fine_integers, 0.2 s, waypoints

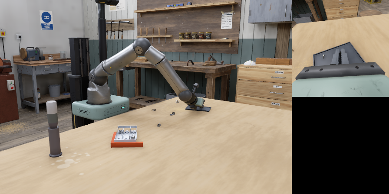R 566 378 20, 3 88 -47, 100 -4 0, 6. Base. Camera 1265 -1087 430, -60 77 -22, 79 61 0
56649,37805,1983,-15936,-15293,-9578,621,0,0,0

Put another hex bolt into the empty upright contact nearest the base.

56649,37805,4983,-16043,-15253,-9579,353,-4,-64,0
